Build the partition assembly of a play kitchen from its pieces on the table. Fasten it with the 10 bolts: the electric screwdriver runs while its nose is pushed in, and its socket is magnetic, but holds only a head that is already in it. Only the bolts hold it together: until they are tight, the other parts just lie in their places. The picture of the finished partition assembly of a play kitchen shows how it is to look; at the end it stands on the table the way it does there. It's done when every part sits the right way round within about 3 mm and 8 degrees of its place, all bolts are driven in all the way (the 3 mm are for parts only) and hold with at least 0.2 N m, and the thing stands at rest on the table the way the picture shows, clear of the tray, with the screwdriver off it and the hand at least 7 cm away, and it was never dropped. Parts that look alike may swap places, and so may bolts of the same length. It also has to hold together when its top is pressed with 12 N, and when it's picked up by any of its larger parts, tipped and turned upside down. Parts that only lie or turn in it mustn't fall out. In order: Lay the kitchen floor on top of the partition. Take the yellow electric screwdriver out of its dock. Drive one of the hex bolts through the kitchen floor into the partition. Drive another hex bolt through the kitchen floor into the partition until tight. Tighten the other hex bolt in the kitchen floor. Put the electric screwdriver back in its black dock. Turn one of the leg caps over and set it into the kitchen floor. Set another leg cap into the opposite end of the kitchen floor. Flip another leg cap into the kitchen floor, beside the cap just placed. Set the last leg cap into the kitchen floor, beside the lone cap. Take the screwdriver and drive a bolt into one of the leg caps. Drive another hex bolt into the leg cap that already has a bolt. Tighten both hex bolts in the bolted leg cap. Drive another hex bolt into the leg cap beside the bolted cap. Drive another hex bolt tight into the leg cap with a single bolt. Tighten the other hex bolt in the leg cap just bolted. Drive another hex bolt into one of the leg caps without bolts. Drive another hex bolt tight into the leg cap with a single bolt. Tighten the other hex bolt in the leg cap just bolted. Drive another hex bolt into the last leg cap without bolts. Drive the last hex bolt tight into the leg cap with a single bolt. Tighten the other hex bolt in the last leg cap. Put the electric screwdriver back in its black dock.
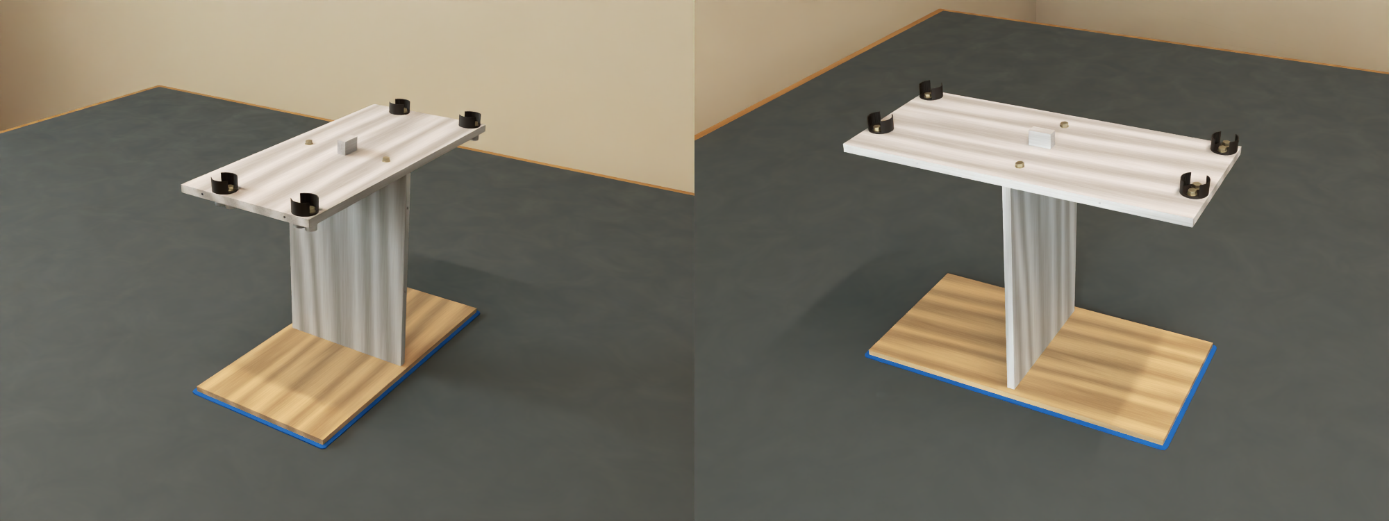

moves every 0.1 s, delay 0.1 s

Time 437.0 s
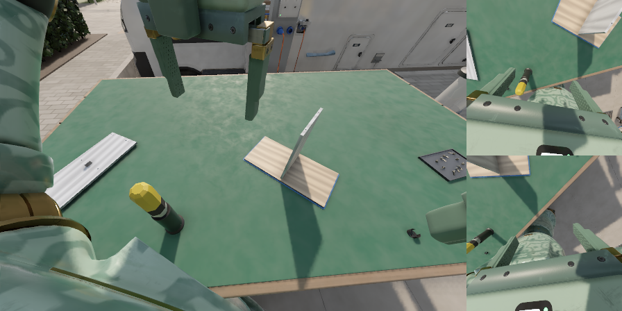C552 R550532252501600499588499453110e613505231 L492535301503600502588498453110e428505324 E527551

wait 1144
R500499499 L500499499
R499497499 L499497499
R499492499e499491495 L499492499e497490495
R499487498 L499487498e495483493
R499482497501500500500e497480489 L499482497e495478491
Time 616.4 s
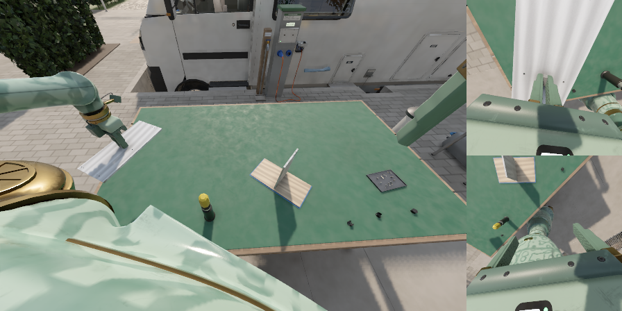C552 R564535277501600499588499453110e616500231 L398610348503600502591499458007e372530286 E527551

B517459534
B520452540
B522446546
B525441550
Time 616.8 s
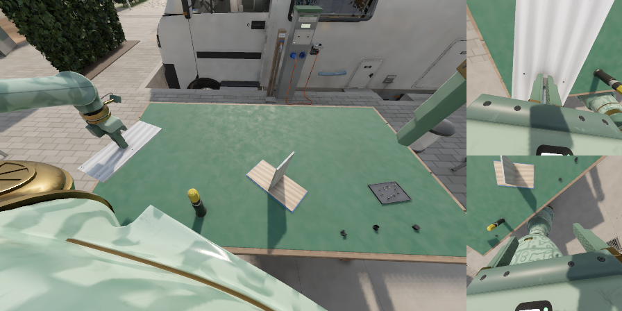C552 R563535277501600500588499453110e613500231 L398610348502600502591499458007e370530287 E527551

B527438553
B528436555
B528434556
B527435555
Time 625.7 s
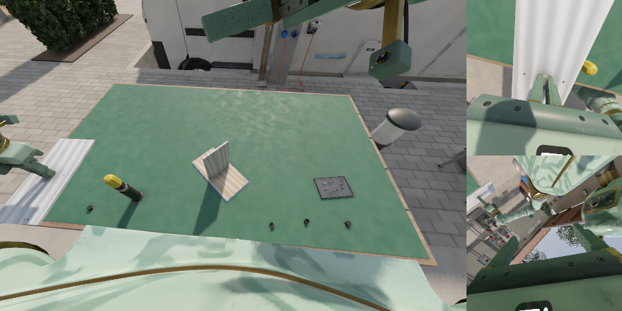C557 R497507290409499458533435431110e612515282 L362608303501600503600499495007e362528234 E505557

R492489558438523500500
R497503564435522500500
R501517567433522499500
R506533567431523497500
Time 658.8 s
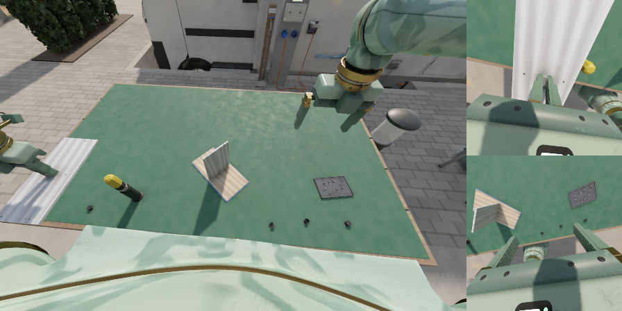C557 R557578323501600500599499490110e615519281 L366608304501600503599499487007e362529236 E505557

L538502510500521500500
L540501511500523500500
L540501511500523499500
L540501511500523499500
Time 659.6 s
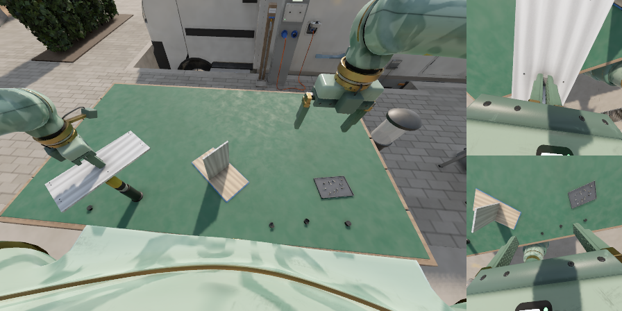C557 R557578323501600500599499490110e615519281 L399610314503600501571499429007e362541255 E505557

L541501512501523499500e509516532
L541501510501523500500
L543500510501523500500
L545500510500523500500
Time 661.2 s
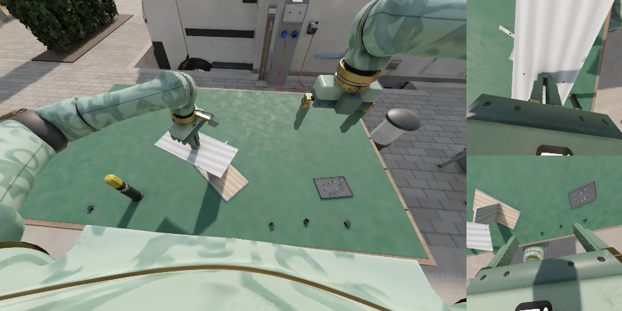C557 R557578323501600500599499490110e615519281 L468613333501600497448498415007e402562305 E505557

L530506508501518499500
L521510505501513500500
L512513503500507500500
L505512502500503500500
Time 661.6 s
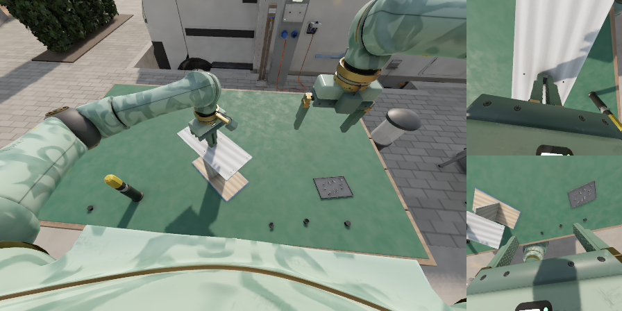C557 R557578323501600499599499490110e615519281 L481615337501600497427499431007e414565309 E505557

L501509501
L500505499
hold
L499499500
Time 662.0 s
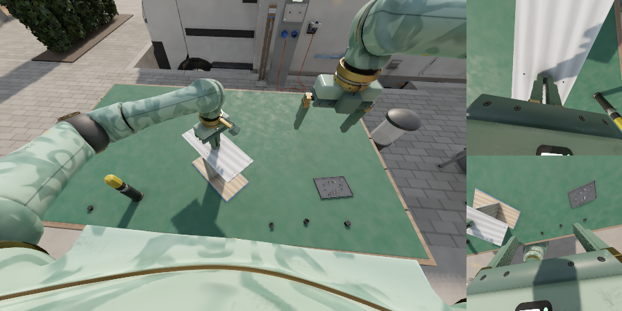C557 R557578323501600499599499490110e615519281 L483620337501600497425499433007e416568309 E505557

hold
hold
hold
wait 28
L500501499
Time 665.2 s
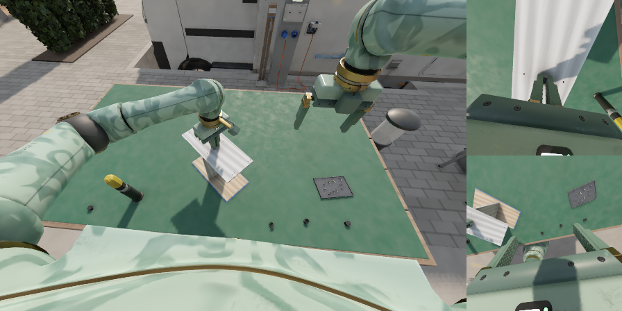C557 R557578323501600499599499490110e615519281 L482620338501600497426499433007e416568308 E505557

L500503499500501500500
L500504499
L501503499
L501503498
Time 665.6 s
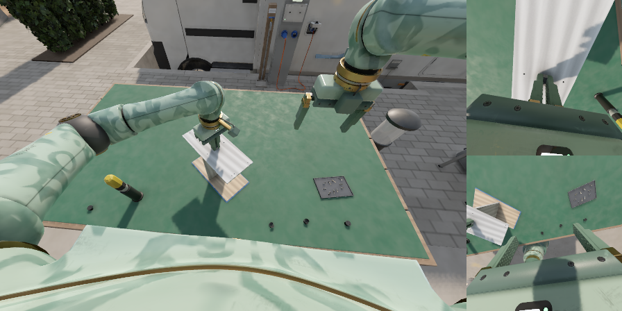C557 R557578323501600499599499490110e615519281 L482621337501600497425499434007e416569308 E505557

L500503499
hold
L500501500
hold
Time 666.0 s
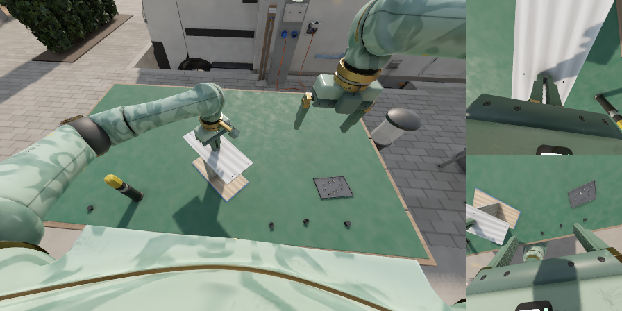C557 R557578323501600499599499490110e615519281 L483622337501600497425499434007e416570308 E505557

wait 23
L499500500
hold
L498499500
hold
L499499501
hold
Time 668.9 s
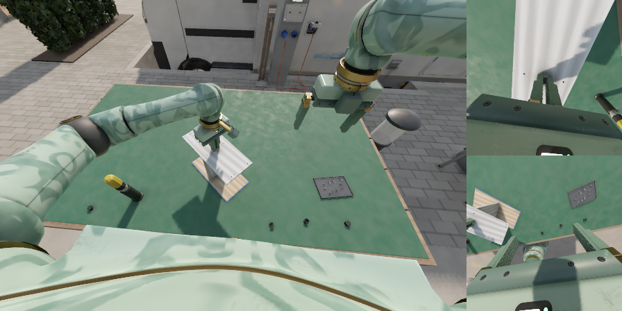C557 R557578323501600499599499490110e615519281 L482622337501600497425499434007e416570308 E505557

L500500500
hold
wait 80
R501500500
R504504500500498500500
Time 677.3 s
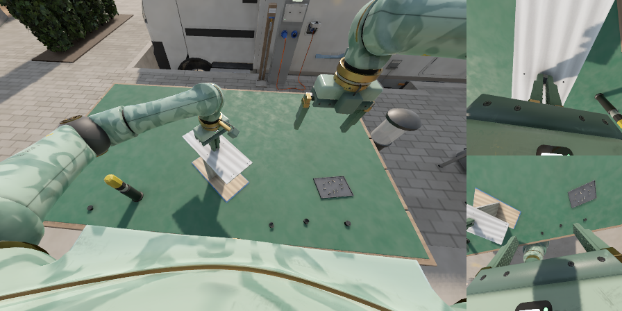C557 R557578323501600499599499490110e615519281 L482622338501600497425499434007e416570308 E505557

R508510500500496500460 L500501500500500500515
R514519500500493500460
R520526501500490500460
R525534501500487500460
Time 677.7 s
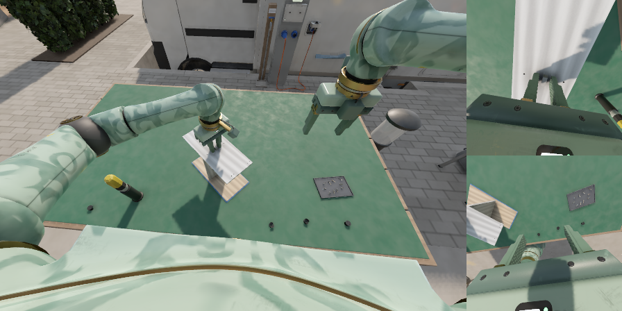C557 R562586324501600499600499500068e618525279 L482623338501600497425499434022e416570308 E505557

R528539502501485500460 L500499499
R529539502501485500471 L501497500
R529537502500485500500 L501493500
R530538501500485500500 L500487500
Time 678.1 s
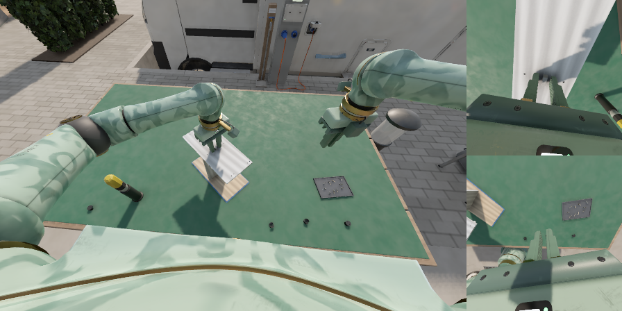C557 R574602325501600500598499521010e624536274 L482621338501600497425499434022e416569308 E505557

R530539500501485499500 L498482499500499500540
R529539500501485499500 L494479497500496500500
R529539502500485500500 L488480495500492500500
R529539503500485500500 L478486493500485500500e479491495
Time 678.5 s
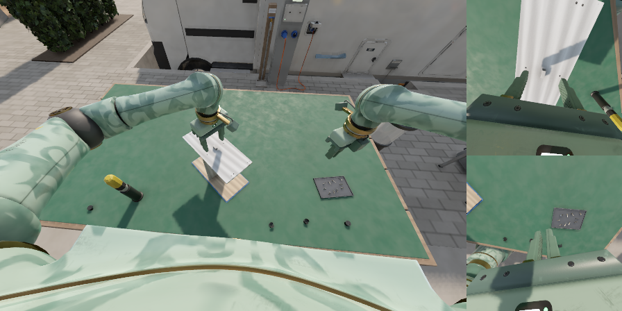C557 R586619326501600500591499542010e626545269 L480613337501600498429499430062e413564309 E505557

R529539503501484500500 L471493491499479500500
R528539502501484500500 L464498488499473500500
R529540501501485500500 L460500486500470500500
R529540501501485500500 L458501485500470500500
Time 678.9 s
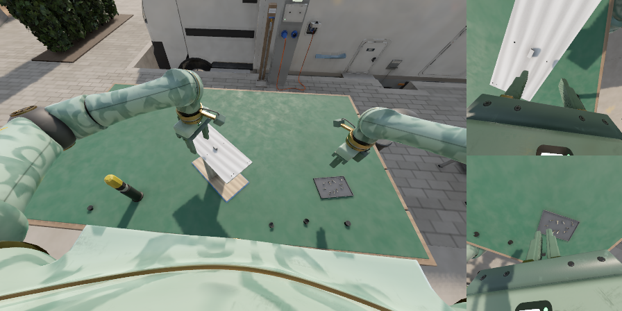C557 R599636327501600500579499562010e627552266 L466612332502600499459500409062e399561303 E505557

R529539502501485500500 L459501485499470500500
R527537502501486499500 L460501486499469500500
R524535502501487499500 L460501487499469500500
R519531502500489500500 L460500487499469500500
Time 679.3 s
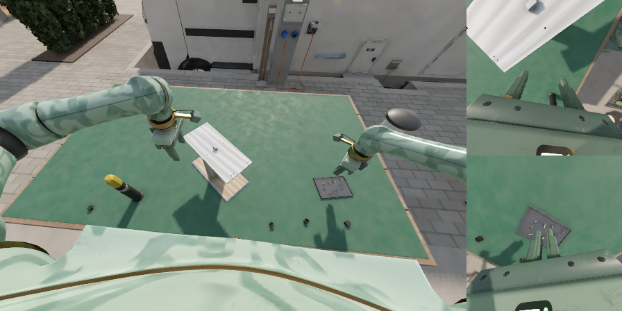C557 R610652327502600500564499577010e624560267 L449612326503600499502499400062e384557293 E505557

R513525502500492500500 L459500486499469500500
R507516501501496500500 L458501486500469501500
R503508500 L458501487500470501500
R500503500 L459501487499470500500
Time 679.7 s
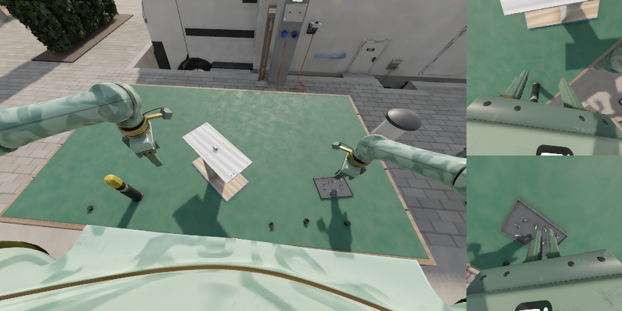C557 R614659327501600500558499581010e622564268 L434613322503600501541500409062e375553282 E505557

L459501487499470500500
L459501485500469500500
L459500483500469500500
L460499483500470500500
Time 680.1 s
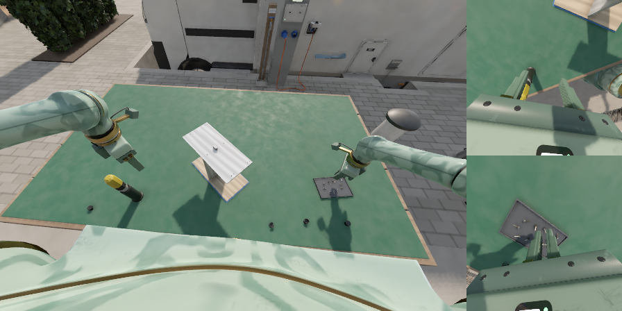C557 R614660328501600501558499581010e622565268 L417613316503600502576499435062e366547267 E505557

L461499484500470500500
L463502485500471500500
L466505487499474501500
L474507491499480501500
